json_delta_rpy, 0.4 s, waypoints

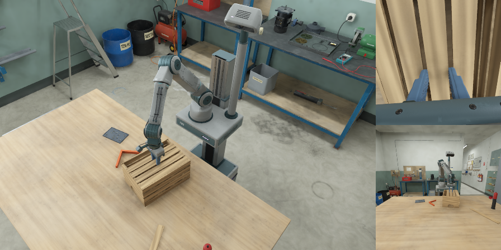R 551 85 174, 0 -1 -100, -17 -98 1, 32. Base. Camera 1187 840 1351, -56 -47 -68, -66 75 2

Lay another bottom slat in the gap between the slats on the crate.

{"arm": {"position": {"x": -0.4, "y": -0.3, "z": -1.8}, "grip": 0.20}}
